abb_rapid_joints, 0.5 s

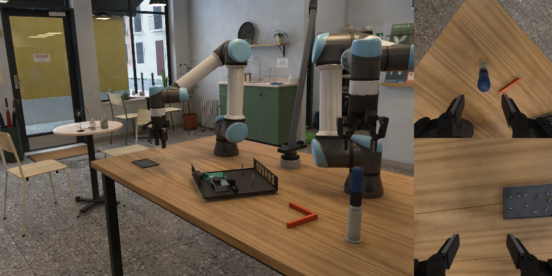R joints -22 -3 126 123 90 -15, 486 -450 132, -1 1 -100, -12 -99 -1, 75. L joints -43 -11 107 96 90 0, 453 601 300, 0 0 -100, 68 -73 0, 60. Camera 1423 1109 567, -61 -76 -22, -78 63 -3
T_ROB_R: MoveAbsJ [-22.4,-2.9,125.9,122.5,89.7,-15.3], vmax, fine, tool0;
T_ROB_R: g_MoveTo 74.6;
T_ROB_L: MoveAbsJ [-42.7,-10.6,106.5,95.7,90.1,0.0], vmax, fine, tool0;
T_ROB_L: g_MoveTo 60.0;

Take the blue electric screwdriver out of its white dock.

T_ROB_R: MoveAbsJ [-34.1,3.2,122.9,125.9,90.2,-3.3], vmax, fine, tool0;
T_ROB_R: g_MoveTo 83.9;
T_ROB_L: MoveAbsJ [-42.6,-10.6,106.5,95.7,90.1,0.1], vmax, fine, tool0;
